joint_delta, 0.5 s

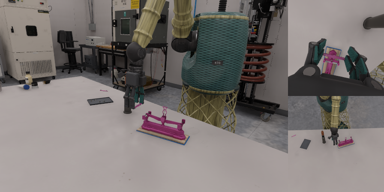R joints 142 1 -20 123 29 -22 63, 586 -389 120, 0 -2 -100, -96 29 -1, 67. Torso joints 604. Camera 1378 -160 429, -92 -22 -32, -24 97 3

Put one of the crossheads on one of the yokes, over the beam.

R491479543501525512521494
